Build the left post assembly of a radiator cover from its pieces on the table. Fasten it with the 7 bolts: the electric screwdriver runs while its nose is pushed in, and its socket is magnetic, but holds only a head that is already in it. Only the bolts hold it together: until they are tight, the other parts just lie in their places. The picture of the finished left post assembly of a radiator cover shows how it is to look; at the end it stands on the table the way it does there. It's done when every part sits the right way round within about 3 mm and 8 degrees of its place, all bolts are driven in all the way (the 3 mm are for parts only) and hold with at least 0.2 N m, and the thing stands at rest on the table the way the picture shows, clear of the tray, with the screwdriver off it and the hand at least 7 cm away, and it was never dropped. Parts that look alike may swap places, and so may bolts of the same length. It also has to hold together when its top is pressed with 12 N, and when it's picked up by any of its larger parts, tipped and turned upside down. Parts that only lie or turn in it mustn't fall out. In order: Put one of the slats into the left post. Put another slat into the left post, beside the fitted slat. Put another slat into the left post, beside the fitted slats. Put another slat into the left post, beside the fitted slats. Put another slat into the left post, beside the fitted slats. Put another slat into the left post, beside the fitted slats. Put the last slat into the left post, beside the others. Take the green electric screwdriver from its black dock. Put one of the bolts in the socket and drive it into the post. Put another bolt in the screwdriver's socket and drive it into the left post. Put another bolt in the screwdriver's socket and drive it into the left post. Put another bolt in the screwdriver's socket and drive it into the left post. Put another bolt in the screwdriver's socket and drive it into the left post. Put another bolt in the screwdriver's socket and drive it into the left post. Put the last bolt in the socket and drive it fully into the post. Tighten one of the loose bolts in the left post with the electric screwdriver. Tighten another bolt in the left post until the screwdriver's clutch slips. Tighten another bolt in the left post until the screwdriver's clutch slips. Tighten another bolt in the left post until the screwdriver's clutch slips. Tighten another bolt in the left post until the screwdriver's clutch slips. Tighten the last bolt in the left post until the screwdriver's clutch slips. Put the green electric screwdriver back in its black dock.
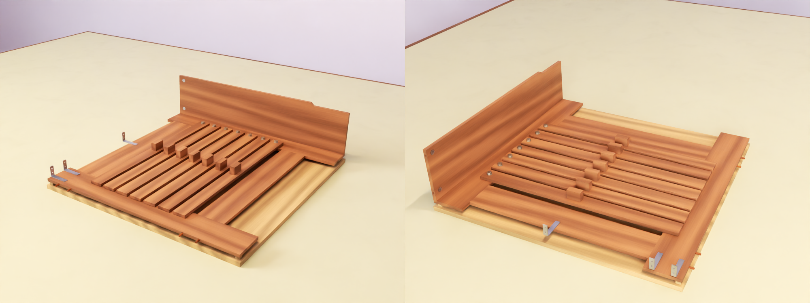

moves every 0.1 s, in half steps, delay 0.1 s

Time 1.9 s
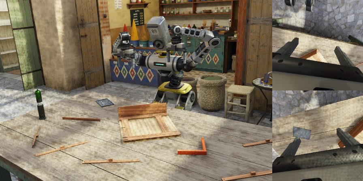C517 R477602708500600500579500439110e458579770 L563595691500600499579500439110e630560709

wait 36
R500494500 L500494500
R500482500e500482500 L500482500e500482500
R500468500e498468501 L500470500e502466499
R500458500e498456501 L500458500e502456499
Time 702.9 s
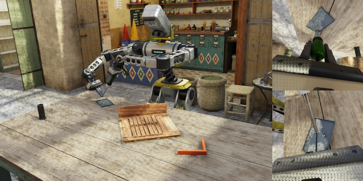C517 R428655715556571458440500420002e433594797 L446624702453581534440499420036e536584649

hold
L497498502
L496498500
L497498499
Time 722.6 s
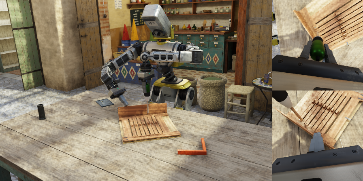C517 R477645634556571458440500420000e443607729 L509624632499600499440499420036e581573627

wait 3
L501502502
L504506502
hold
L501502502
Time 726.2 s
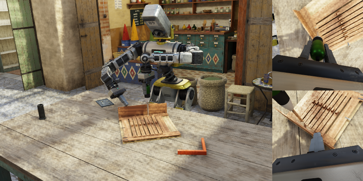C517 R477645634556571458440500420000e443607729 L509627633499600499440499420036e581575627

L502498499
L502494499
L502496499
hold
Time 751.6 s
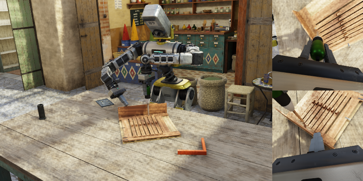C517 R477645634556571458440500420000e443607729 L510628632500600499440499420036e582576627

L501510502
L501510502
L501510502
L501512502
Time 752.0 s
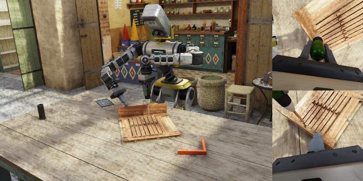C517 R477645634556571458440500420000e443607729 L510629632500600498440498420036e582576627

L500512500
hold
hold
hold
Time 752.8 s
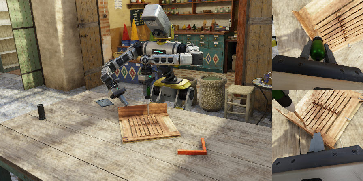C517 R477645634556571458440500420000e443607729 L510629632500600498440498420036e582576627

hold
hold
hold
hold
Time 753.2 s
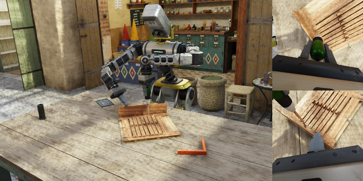C517 R477645634556571458440500420000e443607729 L510629632500600498440498420036e582576627

hold
hold
hold
L501504502
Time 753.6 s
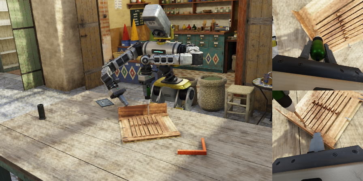C517 R477645634556571458440500420000e443607729 L510629632500600498440498420036e582576627

L501500502
hold
L499502503
hold
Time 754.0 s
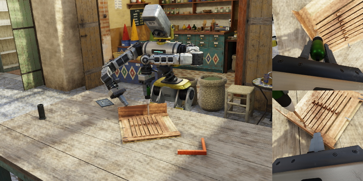C517 R477645634556571458440500420000e443607729 L510629632500600498440498420036e582576627

hold
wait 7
L501496502
L499484503
L499472503
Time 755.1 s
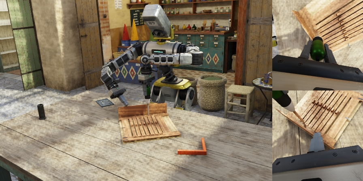C517 R477645634556571458440500420000e443607729 L510629632500600498440499420036e582576627

L501464502
L502476499
hold
hold
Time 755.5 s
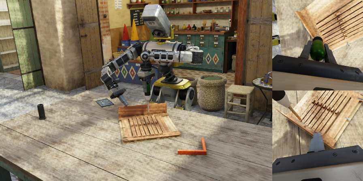C517 R477645634556571458440500420000e443607729 L510623633500600500440499420036e582574627

hold
hold
hold
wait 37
R500492500
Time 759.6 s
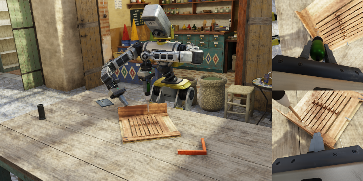C517 R477645634556571458440500420000e443607729 L510623633500600499440499420036e582574627

R500472500
R495460510501500502500
R477476539505498508500
R459502565511496514514
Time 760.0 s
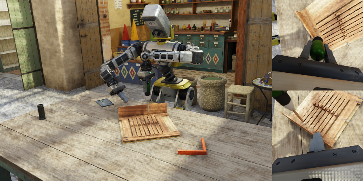C517 R476639636556572458440500420000e441605730 L510623633500600499440499420036e582574627

R446516578513494516507
R444522584511494517500
R446524585512494518500
R447526587514494517504
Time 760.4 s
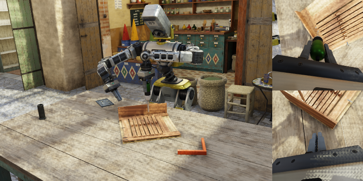C517 R463644656546583468444499417004e433601745 L510623633500600499440499420036e582574627

R445528585514496517500
R445530588514496517503
R444528591512494518500
R446526590512494518500
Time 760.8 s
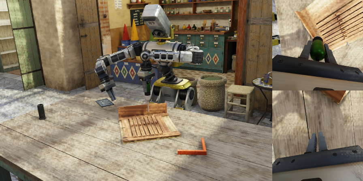C517 R451650675535591478446499416008e429599760 L510623633500600499440499420036e582574627

R447526587512494518500
R447526584512496518504
R447526587512496518500
R443524589513494520500
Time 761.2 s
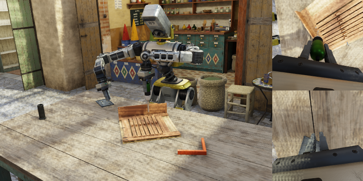C517 R441655692523596486449499414012e428597770 L510623633500600499440499420036e582574627

R445522588513494520500
R447518584512496518503
R451518575509496518500
R456518564507496515500
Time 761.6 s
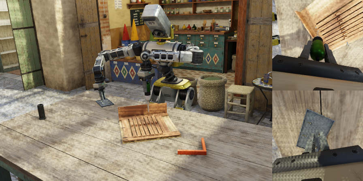C517 R429659711509599495452500412015e429593783 L510623633500600499440499420036e582574627

R466514551507496510500
R476510537505498508500
R483508525504500507500
R489504516503500505500
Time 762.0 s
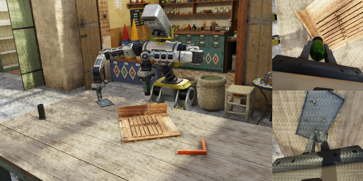C517 R422662721501600499455500411015e430591791 L510623633500600499440499420036e582574627

R494502506
hold
R500500500
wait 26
R503504498500498500497
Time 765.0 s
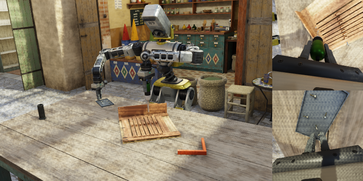C517 R421663722500600500455500411015e431591792 L510623633500600499440499420036e582574627

R511510495500494500500
R515516493500492500500
R510516493500492500500
R504514495
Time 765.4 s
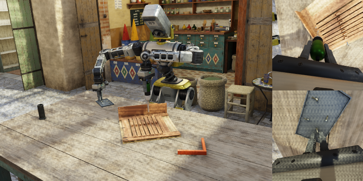C517 R423665721500600500458500409012e430592791 L510623633500600499440499420036e582574627

R501512497
R500510500500500500503
R500506500
R500502500500500500495
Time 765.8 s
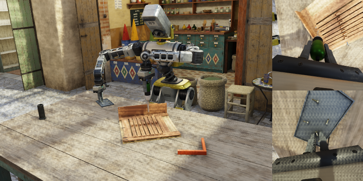C517 R423668721500600500460500408015e430593790 L510623633500600499440499420036e582574627

R500500500500500500485
hold
hold
hold
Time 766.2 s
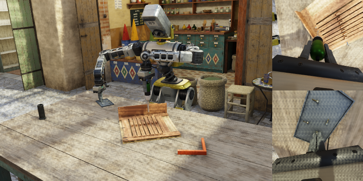C517 R423668721500600500460500408002e430593790 L510623633500600499440499420036e582574627

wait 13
R502492499499500498500 L500490500
R502472496498500497500 L498468501
R506458494494504487500 L497442502
R513466491483512466500 L496426505
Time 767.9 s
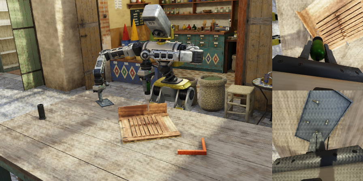C517 R423665720501600500460500408002e430592790 L510620633500600499440499420036e581573627

R517476489474518448500 L487424513501500502500e484460508
R519480485469518441500 L468436535504500507500
R517480482465518442500 L450456556509500513500
R518476479463520443500 L440478572513500516500
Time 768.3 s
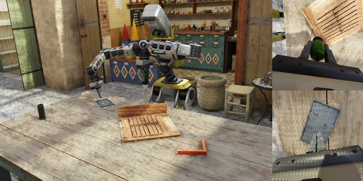C517 R427659718533592481450500414002e431590794 L506605636497600501440499420036e578565629

R512478482467518452500 L434490578514500517500
R506486491482510476500 L434494578514500517500e459502510
L435494576514500517500
R502500499 L435494576514500517500
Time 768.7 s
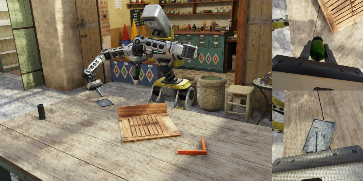C517 R429655715556571457440500420002e433592797 L492602653485598511440499420036e568566631

R500502500 L433496577515500519500
R500500500499500498500 L432496575513500520500e457508518
Re497494499 L433494577512500518500
L434494578514500517500
